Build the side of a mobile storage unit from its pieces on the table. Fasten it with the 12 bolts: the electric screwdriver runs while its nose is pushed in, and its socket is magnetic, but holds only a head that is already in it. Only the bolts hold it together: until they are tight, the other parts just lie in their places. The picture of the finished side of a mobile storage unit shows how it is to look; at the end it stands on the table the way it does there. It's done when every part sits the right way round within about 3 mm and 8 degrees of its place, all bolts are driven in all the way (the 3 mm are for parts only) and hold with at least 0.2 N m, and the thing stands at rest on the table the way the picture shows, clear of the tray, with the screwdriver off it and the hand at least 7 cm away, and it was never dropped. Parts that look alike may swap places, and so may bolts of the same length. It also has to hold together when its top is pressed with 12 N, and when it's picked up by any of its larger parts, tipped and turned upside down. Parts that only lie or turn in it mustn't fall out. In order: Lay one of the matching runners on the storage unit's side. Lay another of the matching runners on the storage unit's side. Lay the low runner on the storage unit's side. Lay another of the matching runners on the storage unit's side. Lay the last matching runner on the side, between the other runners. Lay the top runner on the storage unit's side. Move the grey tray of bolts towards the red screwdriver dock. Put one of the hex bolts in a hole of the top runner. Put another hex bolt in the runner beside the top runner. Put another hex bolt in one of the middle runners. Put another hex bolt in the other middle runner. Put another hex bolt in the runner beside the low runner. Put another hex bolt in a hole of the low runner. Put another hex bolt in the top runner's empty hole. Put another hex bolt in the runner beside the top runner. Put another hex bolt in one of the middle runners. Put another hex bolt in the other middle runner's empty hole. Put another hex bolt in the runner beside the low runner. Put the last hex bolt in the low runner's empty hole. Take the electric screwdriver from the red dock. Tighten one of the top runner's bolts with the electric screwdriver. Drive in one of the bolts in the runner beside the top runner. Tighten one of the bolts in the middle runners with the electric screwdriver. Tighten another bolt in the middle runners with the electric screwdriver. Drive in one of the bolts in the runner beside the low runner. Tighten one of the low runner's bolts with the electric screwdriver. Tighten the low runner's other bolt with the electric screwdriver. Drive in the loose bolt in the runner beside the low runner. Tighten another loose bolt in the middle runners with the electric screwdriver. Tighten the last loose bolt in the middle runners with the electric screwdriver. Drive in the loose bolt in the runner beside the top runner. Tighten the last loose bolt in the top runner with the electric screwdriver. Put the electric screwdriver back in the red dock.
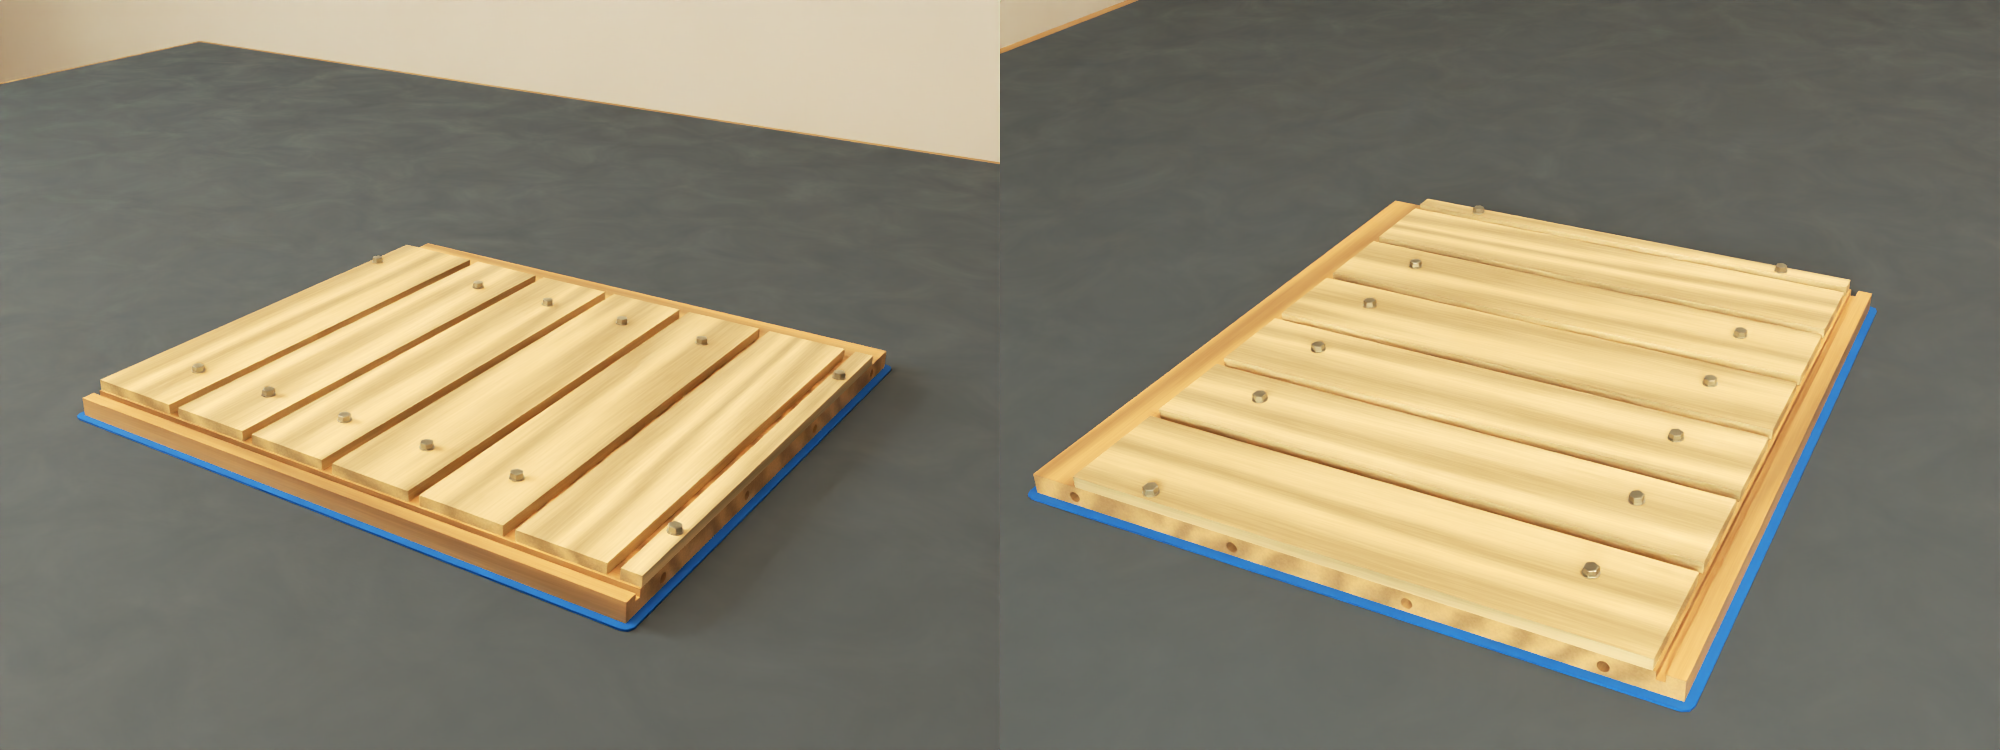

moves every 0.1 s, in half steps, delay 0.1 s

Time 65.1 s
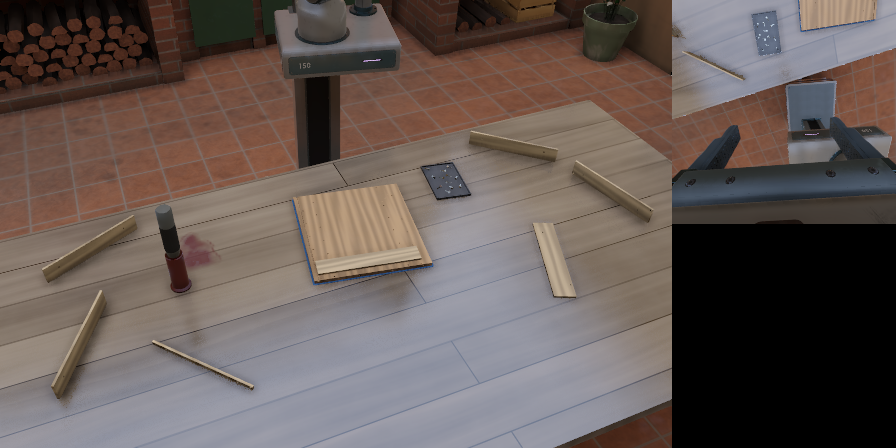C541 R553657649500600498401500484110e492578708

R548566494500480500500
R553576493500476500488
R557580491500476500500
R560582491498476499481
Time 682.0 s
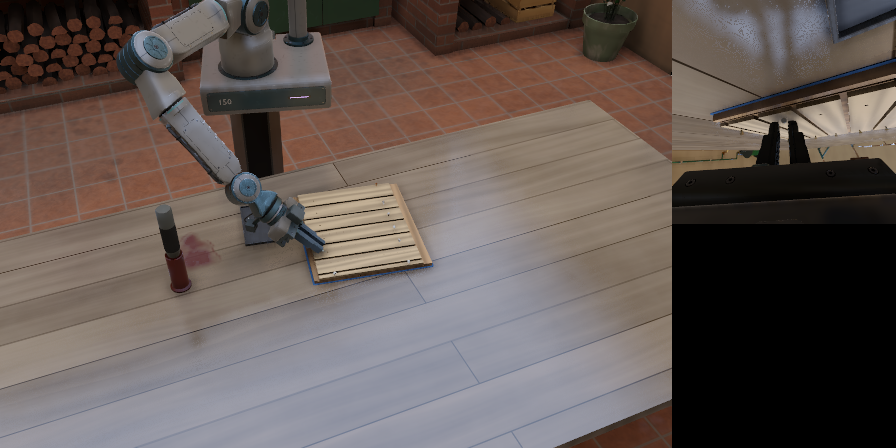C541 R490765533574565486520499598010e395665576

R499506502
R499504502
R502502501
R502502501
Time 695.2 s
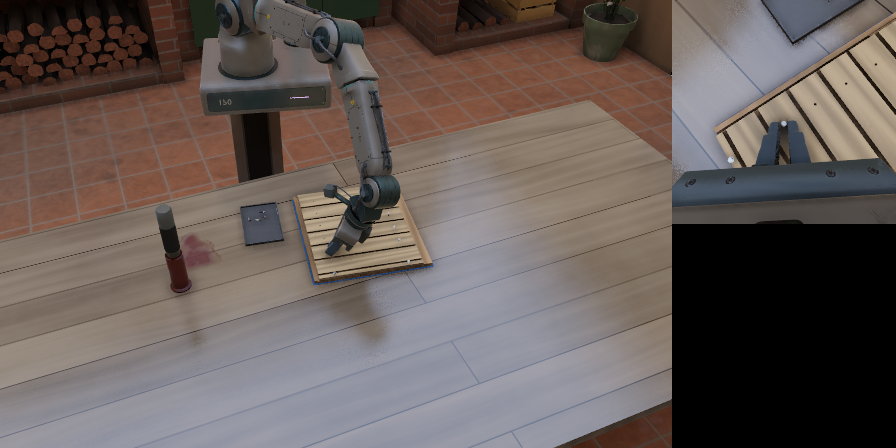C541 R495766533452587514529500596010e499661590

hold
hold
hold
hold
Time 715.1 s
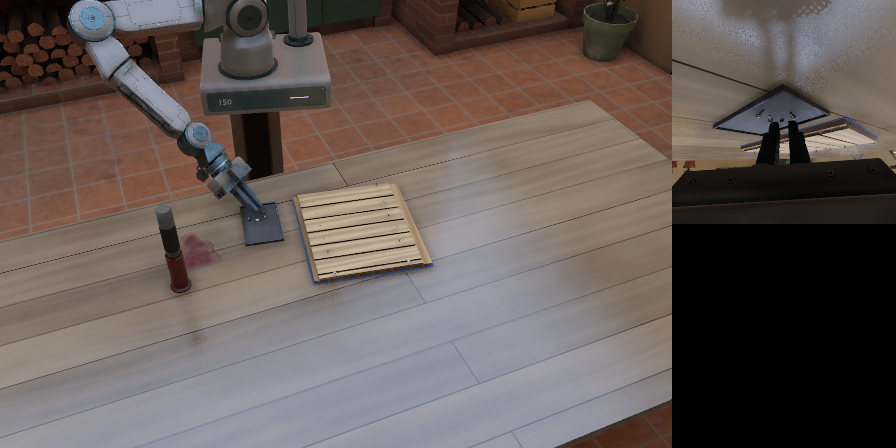C541 R449766570564570468546500589010e354663615

R515506493
R516504491498498496500
R517502490498498496500
R516504491499498494500
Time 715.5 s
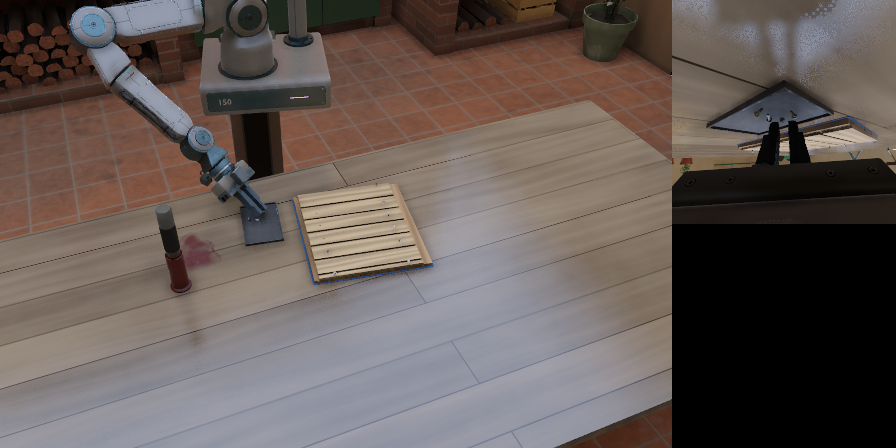C541 R452767568566567468544500590010e355668614

R515504493498498496500
R512502494498498496500
R509502497
R504504498
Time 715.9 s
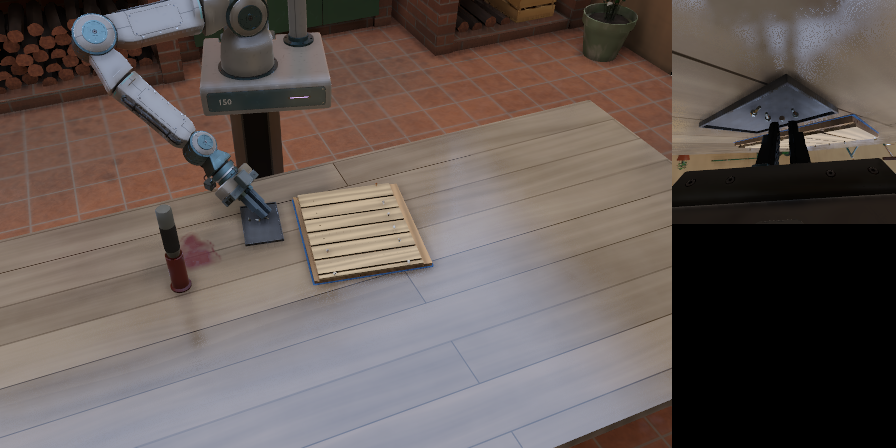C541 R455768567569565468543499590010e355671614

R501506498
R501504498
R503504500
R502504501
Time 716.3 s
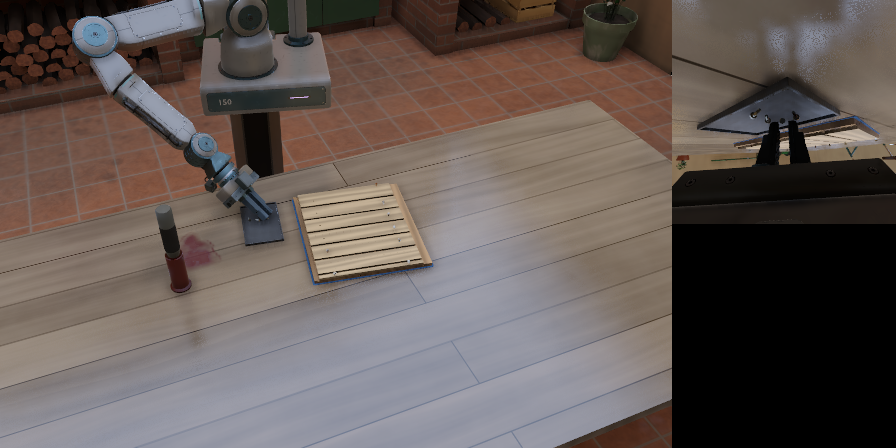C541 R455769566569565468543499590010e355672613

R502504501
hold
R500502500
hold
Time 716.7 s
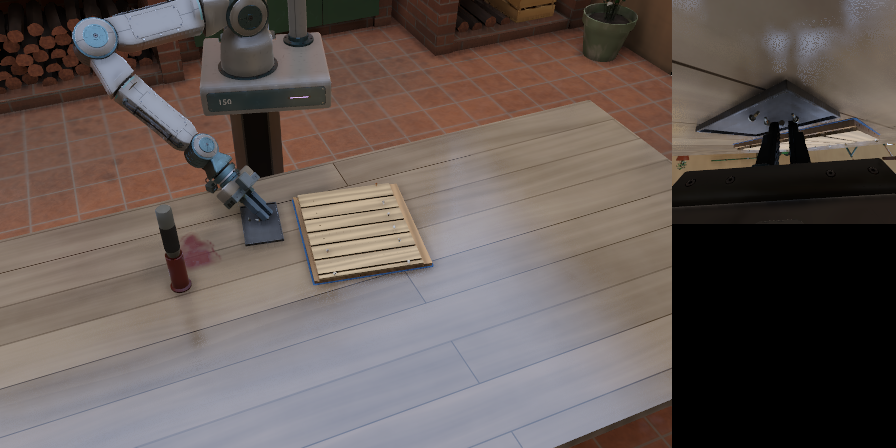C541 R456769567569565468543499590010e355673613

hold
hold
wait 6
R496500502
R495500504
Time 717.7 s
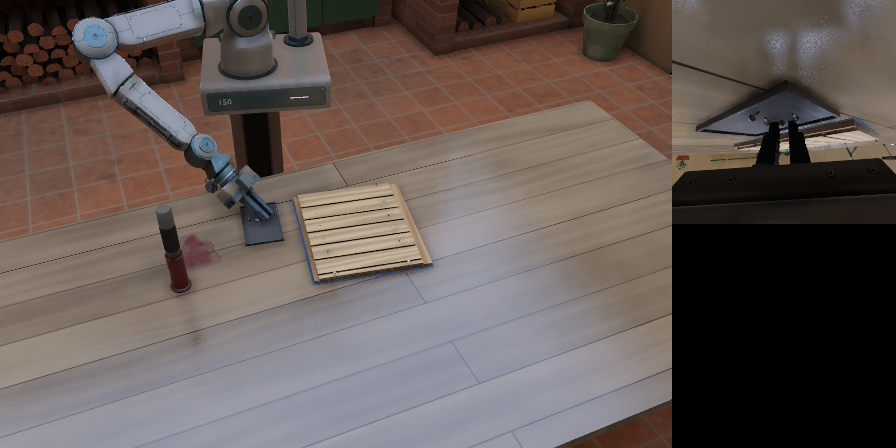C541 R455769567569565468543499590010e355673614

R495500504
R493500503
R494500501
R496500499
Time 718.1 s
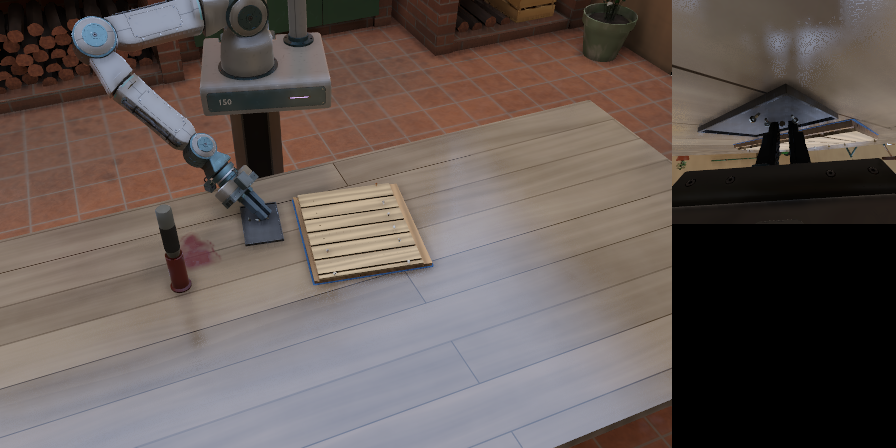C541 R454769567569565468543499590010e354673615

hold
hold
hold
hold
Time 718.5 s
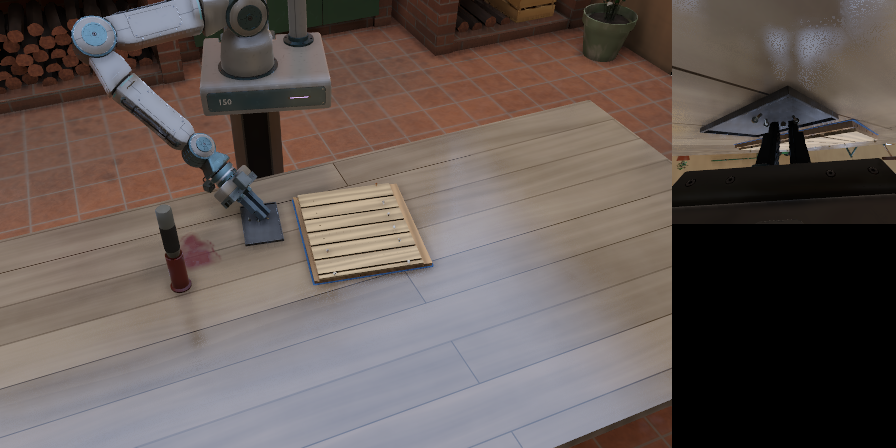C541 R454769567569565468543499590010e354673615

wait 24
R499500502
R499500502500500500496
hold
R500500500500500500497
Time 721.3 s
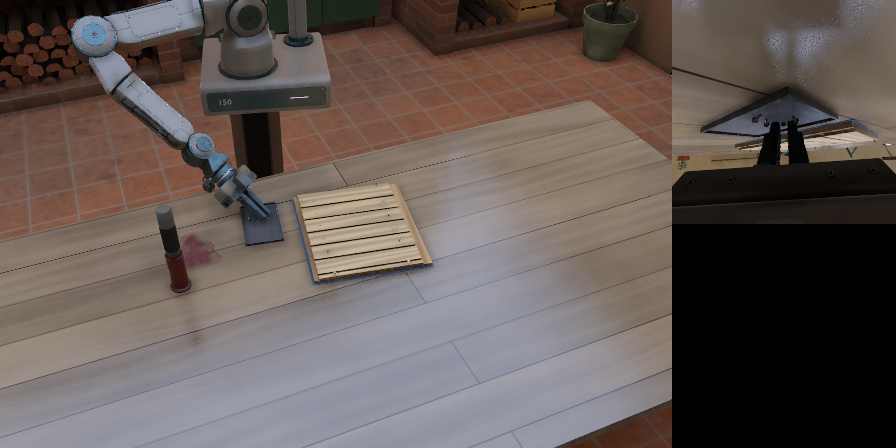C541 R454769567569565468543499590006e354673615

hold
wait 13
R502496501
R503490500500498503500
R507478497504490508500
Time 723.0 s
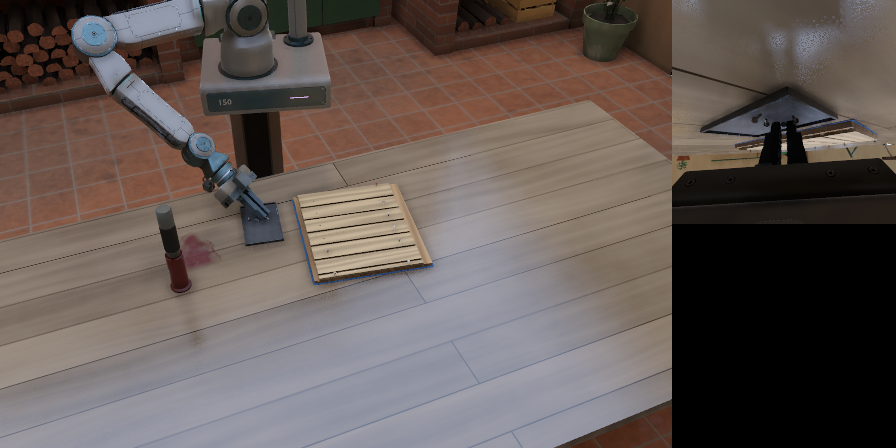C541 R454768568569565468543499590006e354671614

R513468495507482515500
R526464491509470526500
R535464488509462533500
R539472486508456537500
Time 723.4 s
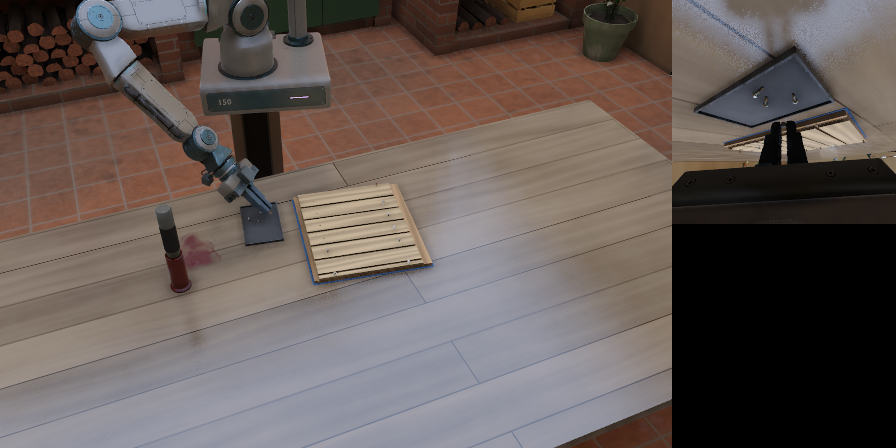C541 R457762566563576483527500596006e373646596

R538482487506456541500
R535492488501456540500
R536498486499456540500
R535500485496456541500
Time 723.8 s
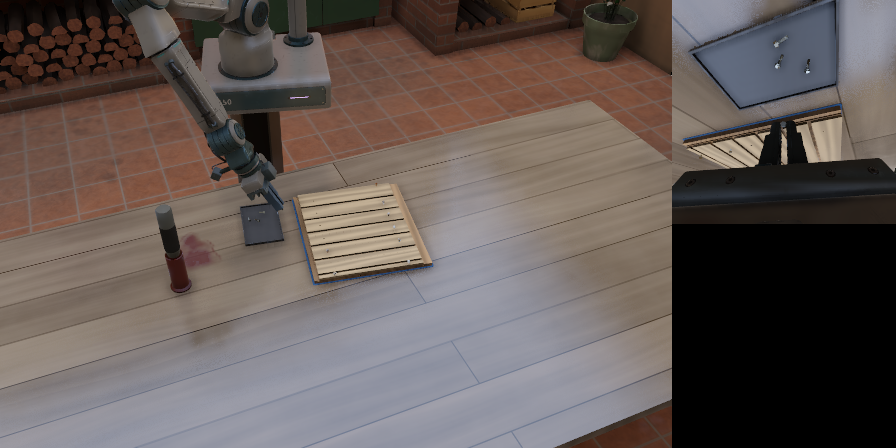C541 R465759563540592502494500600006e411626583

R534498482491456540500
R534498480488456538500
R533500477485454539500
R534502475482454536500e657492527
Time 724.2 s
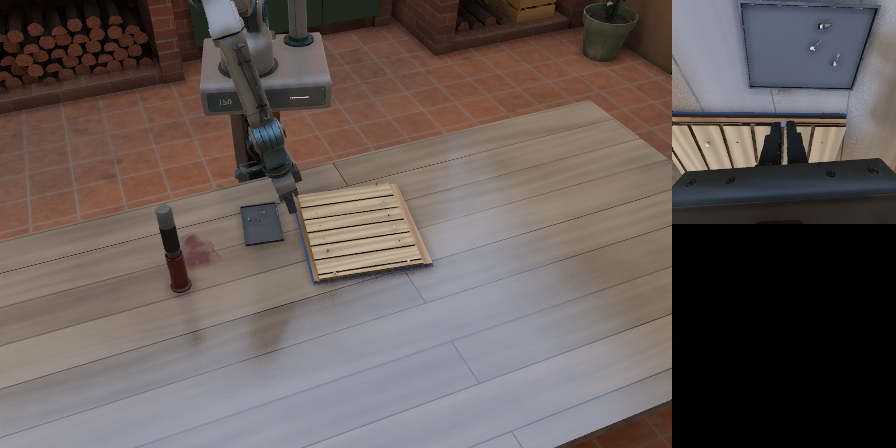C541 R473758559511599504461500592006e448619583

R536502474479456537500
R534504472476456534500
R535506471473456532500
R535508468471456528500
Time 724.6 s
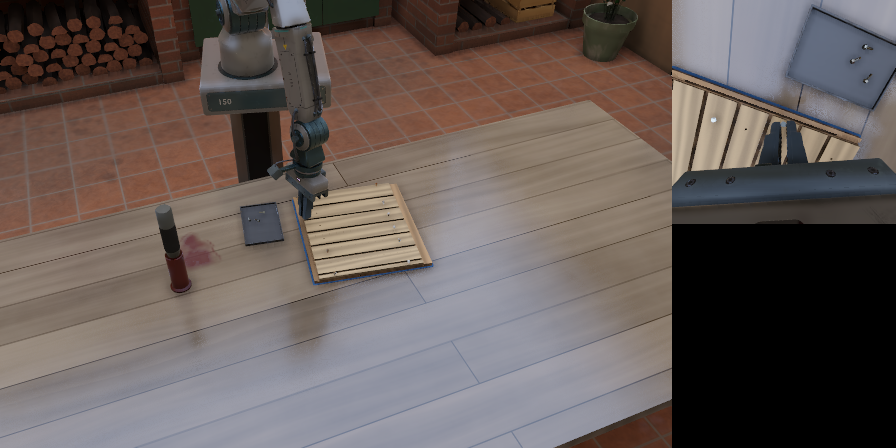C541 R481759553486598488433500574006e480620594

R535508468470456525500
R534512472471460521500
R529514479474466516500
R518516488483478510500
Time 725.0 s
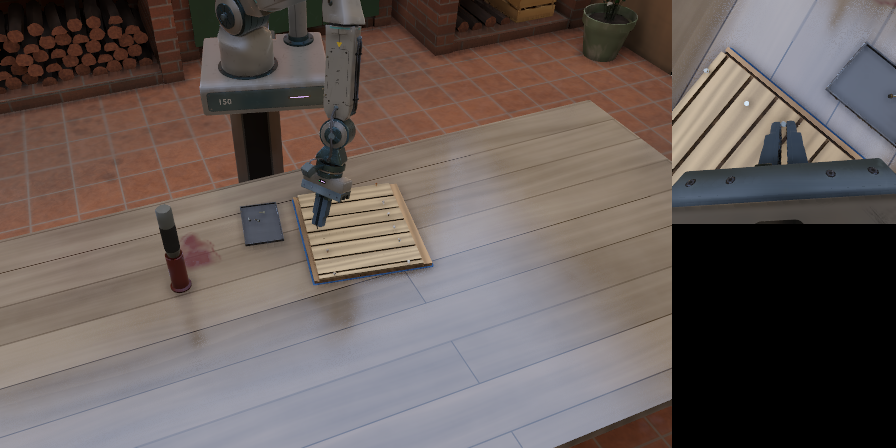C541 R489760547478590462414501550006e507631612

R505518493491490506500
R497514498
R497510500
R499504502
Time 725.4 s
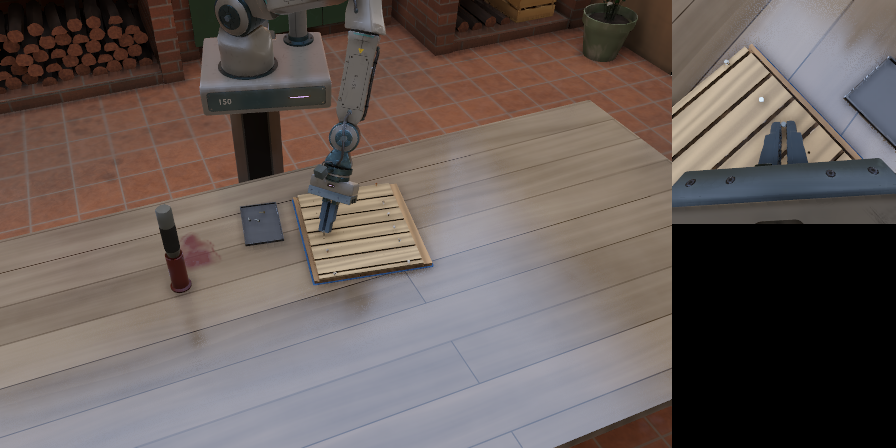C541 R490763546478587455410500544006e513637616

hold
hold
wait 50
R500502500
R500504500
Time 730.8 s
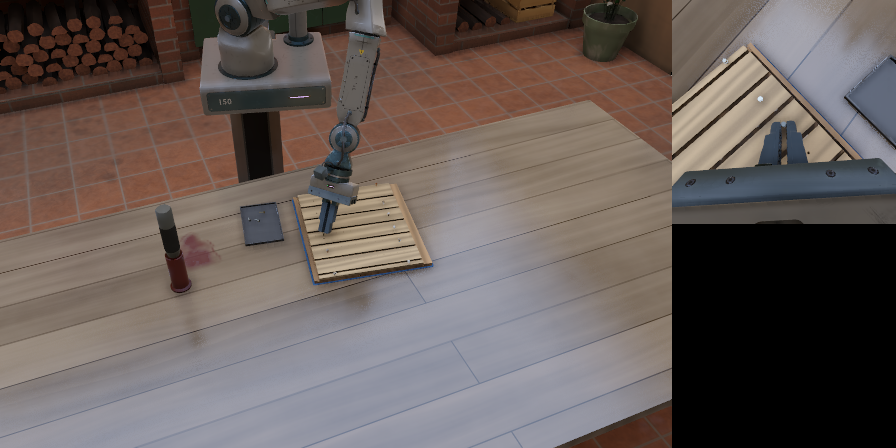C541 R490764546478587455410500544006e513637616

R500506500
R500506500
R500504500
R500504497
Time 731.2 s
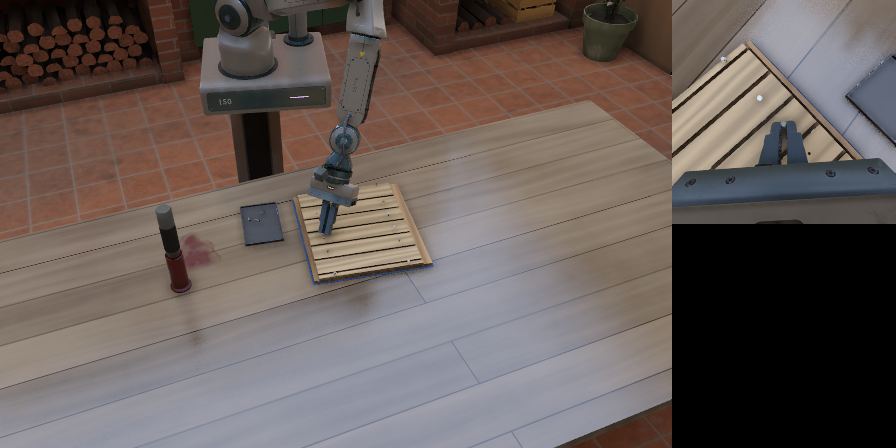C541 R490765546478587455410500544006e514638616

hold
R500504500
R500502503
R500502503
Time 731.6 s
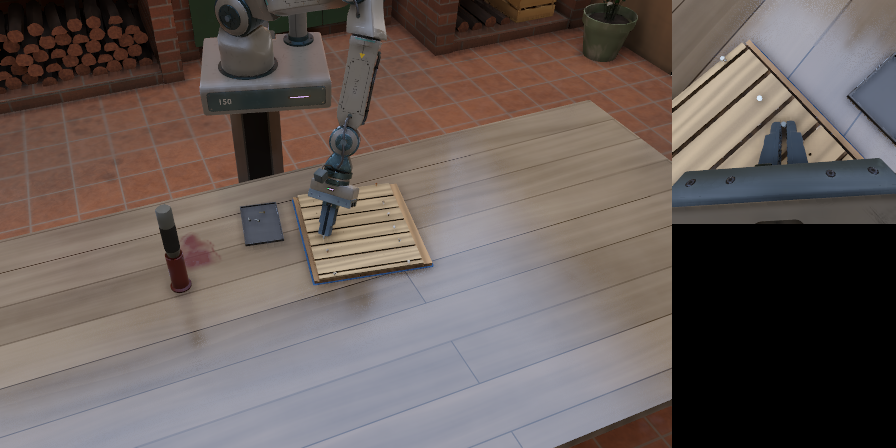C541 R490766546478587455410500544006e514639616

hold
hold
R500502500
hold
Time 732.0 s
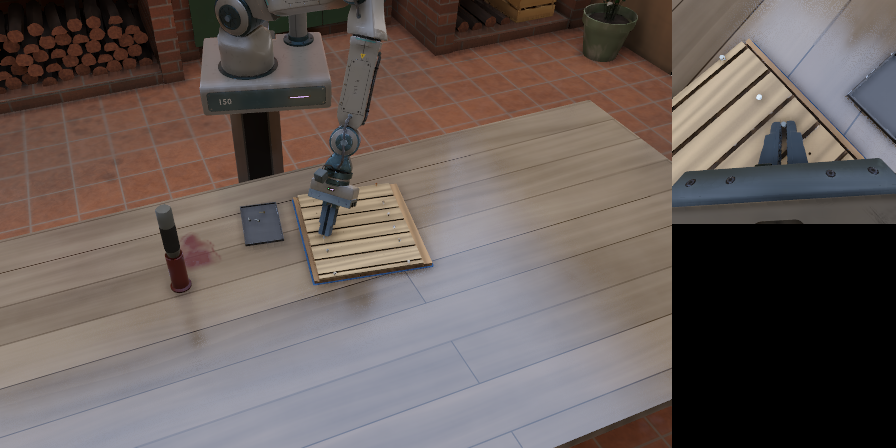C541 R490766546478586455410500544006e514639616

R500502500
R500504500
hold
hold
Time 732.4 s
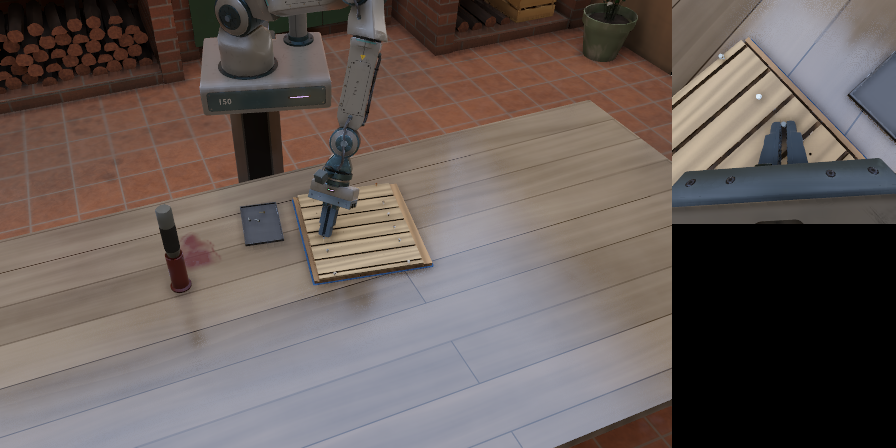C541 R490767546478587455410500544006e514640616

hold
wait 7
R500500500498500499504
hold
hold
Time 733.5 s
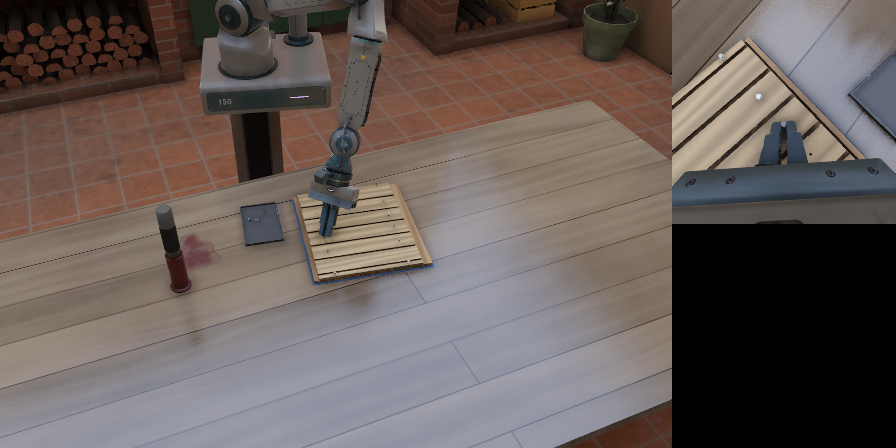C541 R491767546479586454410501544010e515640616

hold
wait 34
R500498500
R500496500
R499492502503496500500
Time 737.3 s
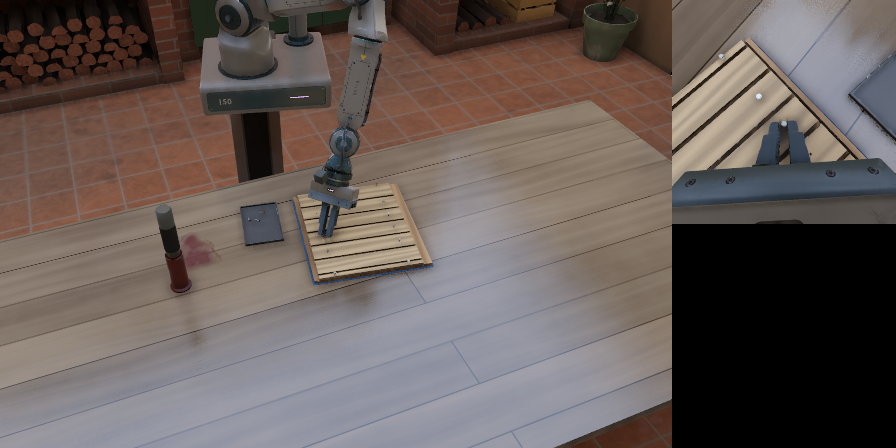C541 R491766546479586454410501544010e515640616

R495486504508490499500
R487482508516482494500
R479486512526472491500
R475490514530466489500
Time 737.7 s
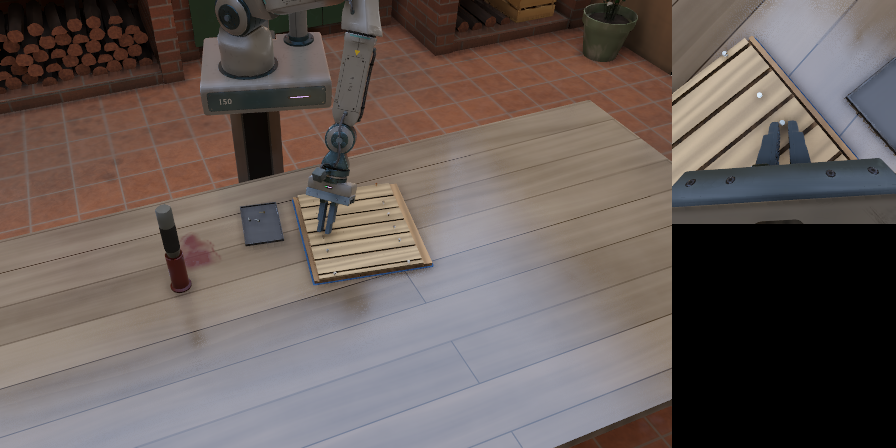C541 R489763547485591460406500534010e503630607

R475492514530466492500
R478492514528470495500
R479490512527470497500
R477490516531466497500e329498430
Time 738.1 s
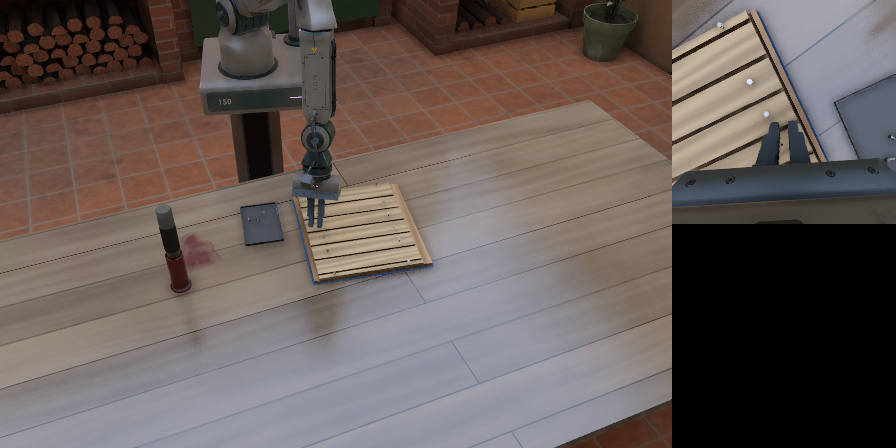C541 R484762550497598478401499511010e470621588

R473492518534462500500
R469494520538460502500
R466494518541458504500
R464494516541456507500
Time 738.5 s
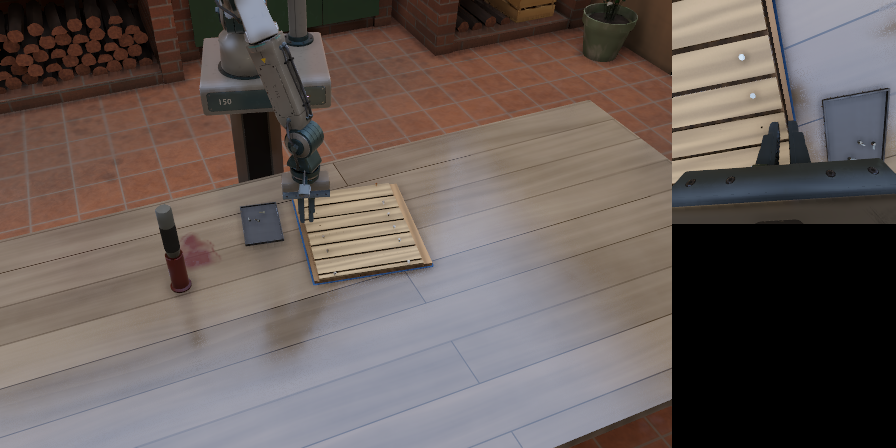C541 R477760554498600503402499482010e440627578

R463496518539456510500
R463500518537456516500
R462506520535458520500
R460510519534458521500
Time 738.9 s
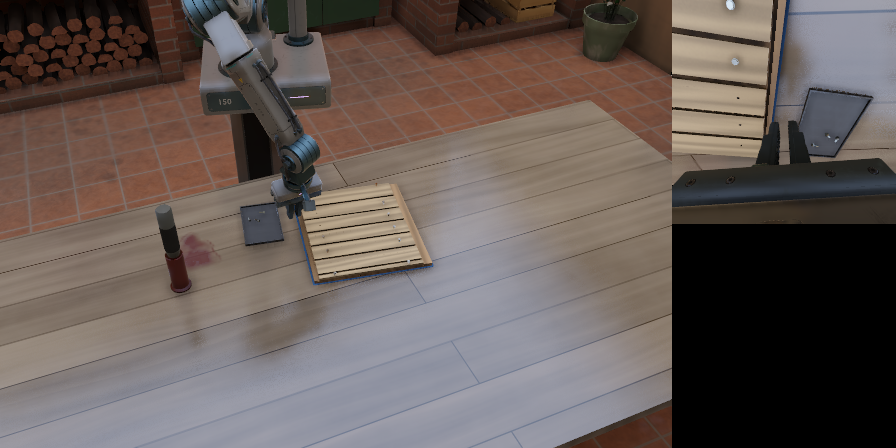C541 R469759557483594529413500451010e436637573

R458512515532456525500
R455514508529456528500
R457516506525456530500
R461518507521460529500
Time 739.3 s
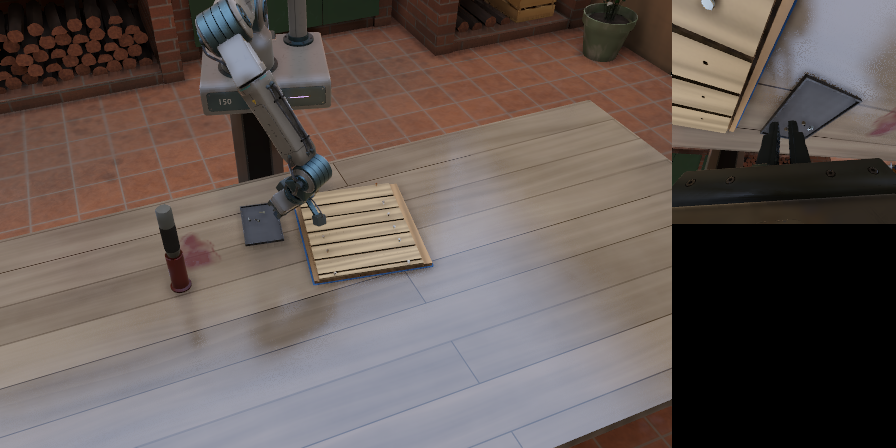C541 R460762559455580539434500425010e445648570

R467516506518464527500
R476512503511474520500
R486508502505486511500
R493504503503494507500
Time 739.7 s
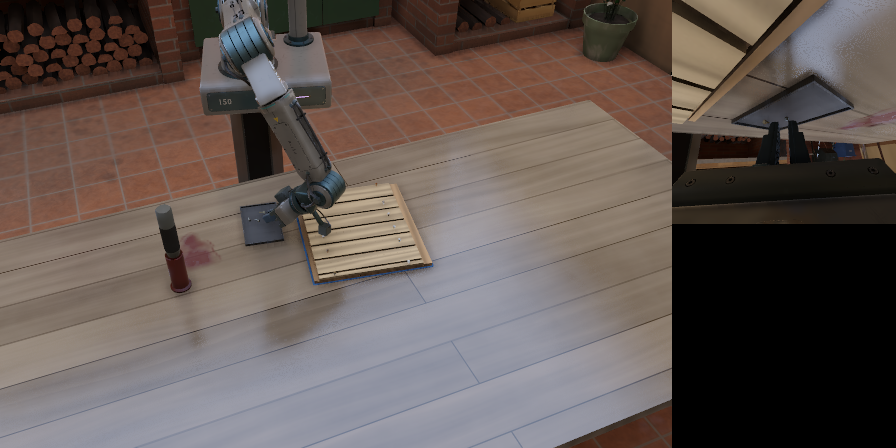C541 R454765560434567535453500412010e453654569

hold
R500500500500500500500
hold
hold
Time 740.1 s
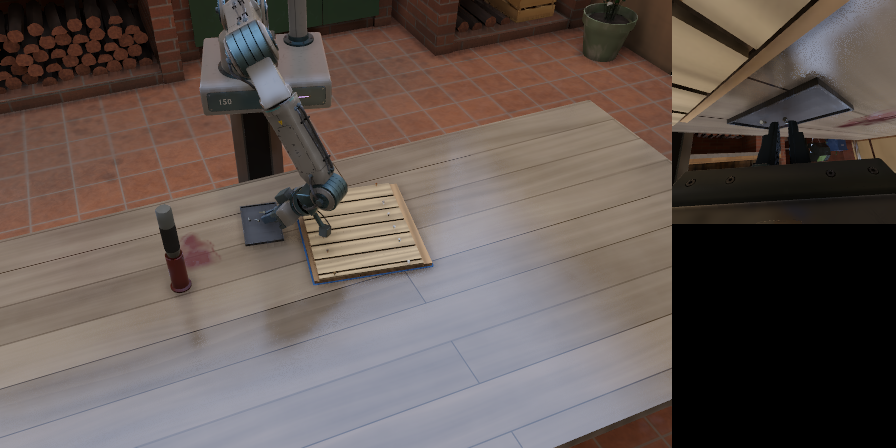C541 R453766560432565535454499411010e454655569

hold
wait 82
R497500500500502500500
R495502504500504500500
R489504505500508500500
